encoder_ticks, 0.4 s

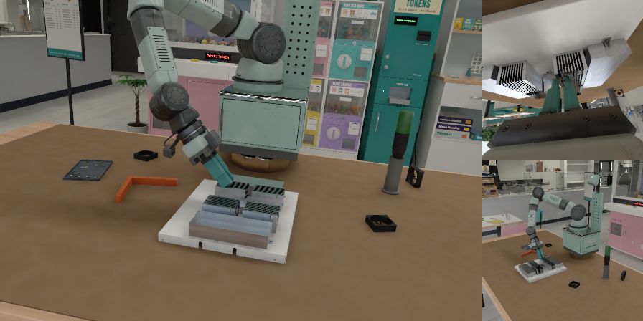R joints 53 64 38 119 4 25 -121, 370 -32 77, 1 65 -76, -100 1 1, 11. Camera 1210 152 428, -93 -17 -33, -20 98 7
2653,2771,2477,3397,2097,2328,669,11

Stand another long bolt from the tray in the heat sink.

2662,2716,2481,3431,2117,2299,703,11
